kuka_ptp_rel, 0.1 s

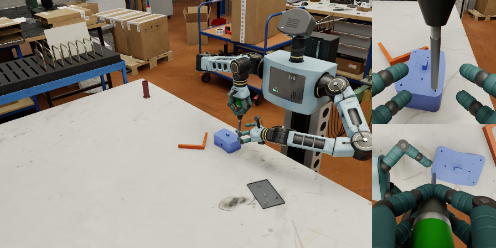R joints 99 31 -77 113 -76 102 -15, 374 -57 207, 1 1 -100, 17 -99 -1, 0, tips 20 -6 126, 19 6 127, -19 13 130, -19 -16 130. L joints 47 52 -71 123 -71 26 -143, 372 -42 105, 5 -95 -30, -100 -5 0, 54, tips 19 35 118, 19 -35 118, -19 -35 118, -19 35 118. Torso joints 581. Base. Camera 1352 833 929, -52 -69 -51, -78 63 -6

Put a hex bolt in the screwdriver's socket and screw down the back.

R: PTP_REL {A1 -0.14, A2 0.07, A3 -0.11, A4 0.07, A5 -0.18, A6 -0.12, A7 -0.05}
L: GRIP(54.5)
